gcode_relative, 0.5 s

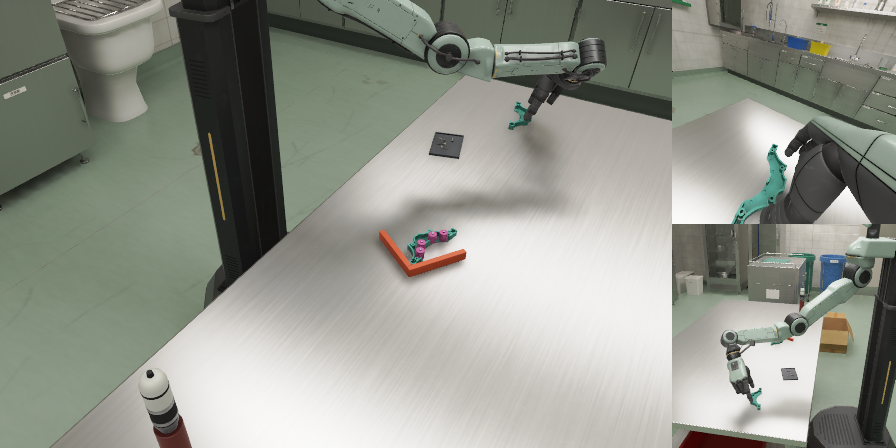R 589 397 804, -39 -2 -92, -5 100 -1, 57, tips 19 4 148, 20 108 150, 7 53 90, -13 48 80. Base. Camera 694 -1130 1542, -33 71 -63, 91 41 -1

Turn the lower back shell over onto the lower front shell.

G91 G1 X0.6 Y2.1 Z-3.0 A-0.1 B0.1 C0.6 S56.6
